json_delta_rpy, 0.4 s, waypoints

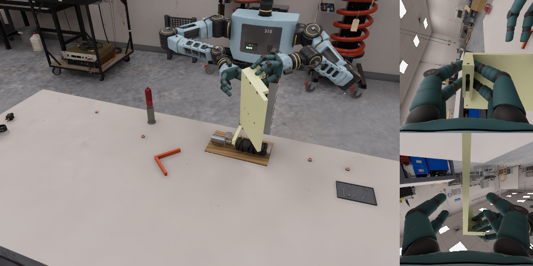R 534 3 375, 73 63 -25, -61 77 15, 70, tips 18 -43 131, 19 43 131, -19 43 131, -19 -43 131. L 596 71 478, 61 -78 -14, -28 -6 -96, 4, tips 19 12 129, 19 -8 128, -19 -9 128, -19 12 128. Base. Camera 1594 227 929, -76 -28 -59, -35 94 0

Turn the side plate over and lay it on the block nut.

{"right": {"position": {"x": 38.7, "y": 33.8, "z": -16.6}, "rotation": {"roll": 1.4, "pitch": 0.6, "yaw": 0.5}, "grip": 0.17, "thumb": {"thumb_x": 0.0, "thumb_y": 25.3, "thumb_z": -4.0}, "index": {"index_x": 0.0, "index_y": -35.7, "index_z": -7.9}, "middle": {"middle_x": 0.0, "middle_y": -36.7, "middle_z": -7.9}, "ring": {"ring_x": 0.0, "ring_y": 37.2, "ring_z": -7.9}}, "left": {"position": {"x": -0.8, "y": 0.1, "z": 1.8}, "rotation": {"roll": 0.0, "pitch": -0.1, "yaw": 0.0}, "grip": 0.00, "thumb": {"thumb_x": 0.0, "thumb_y": -16.7, "thumb_z": -8.1}, "index": {"index_x": 0.0, "index_y": 21.0, "index_z": -13.0}, "middle": {"middle_x": 0.0, "middle_y": 21.0, "middle_z": -12.0}, "ring": {"ring_x": 0.0, "ring_y": -29.1, "ring_z": -18.4}}, "base": {"forward": 0.0, "left": 0.1, "turn_left": 0.0}}
